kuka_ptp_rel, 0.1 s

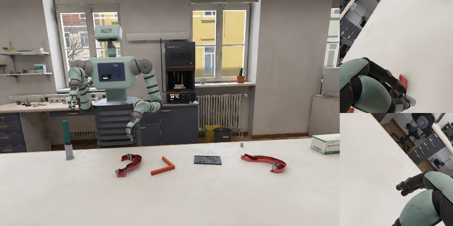R joints 24 -9 -7 126 45 -146 65, 424 -136 320, 0 0 -100, 100 0 0, 81, tips 13 -10 103, 18 89 104, 3 89 105. L joints -4 16 -19 115 41 -80 16, 359 148 106, 0 0 -100, -87 49 0, 3, tips 13 -31 104, 18 -50 106, 3 -44 105. Torso joints 372. Base. Camera 1556 333 515, -97 5 -22, 6 100 -3

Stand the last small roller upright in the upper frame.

R: PTP_REL {A1 0.01, A2 -0.02, A3 -0.06, A4 -0.02, A5 -0.04, A6 -0.01, A7 0.03}
L: PTP_REL {A1 -0.01, A2 0.04, A3 0.03, A4 0.00, A5 0.05, A6 0.04, A7 -0.03}
L: GRIP(0.3)
SET_base({forward 0.0, left -10.5, turn_left 0.00})
